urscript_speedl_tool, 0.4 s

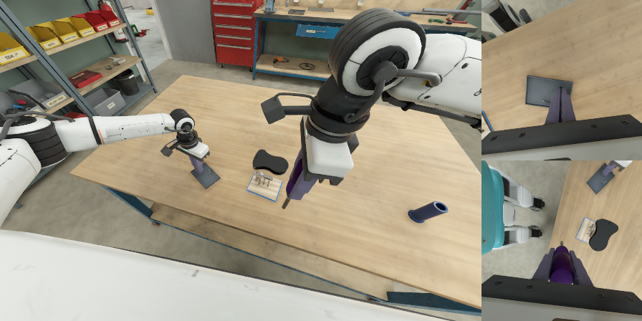R 124 319 178, 0 100 0, 18 0 98, 37. L -180 572 396, 0 100 0, -87 0 50, 2. Base. Head 10 52. Camera 587, 0 79 61, 100 0 0

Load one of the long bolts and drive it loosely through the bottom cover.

speedl(in_tool([0.039, 0.000, 0.008, 0.00, 0.00, 0.00]), a=5) # right
rq_move(202) # right
speedl(in_tool([0.001, -0.008, -0.018, 0.04, -0.02, -0.05]), a=5) # left
rq_move(255) # left
set_base([0.000, 0.000, 0.000])
set_head([0.00, 0.00])
